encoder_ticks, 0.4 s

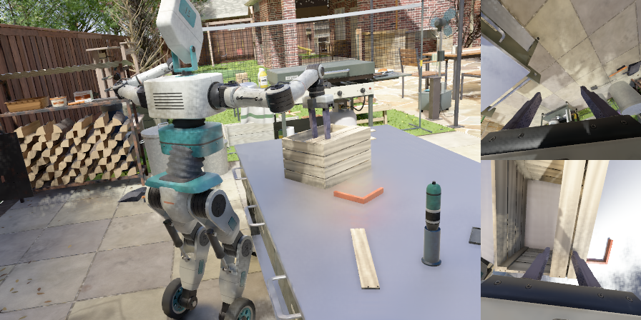R joints 89 115 -78 119 -88 101 21, 226 -545 959, -2 -6 -100, -30 -95 7, 56. L joints 99 75 -77 117 -101 90 -129, 490 373 1055, 49 9 -87, -18 98 0, 100. Torso joints 336. Base. Camera -1272 -1206 1380, 78 56 -29, 56 -82 -11
3065,3359,1156,3401,1048,3196,2287,56,3179,2898,1172,3379,896,3072,579,100,336,0,0,2048

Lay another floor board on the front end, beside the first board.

3066,3358,1164,3400,1051,3204,2287,55,3179,2898,1172,3379,896,3072,579,100,336,0,0,2048
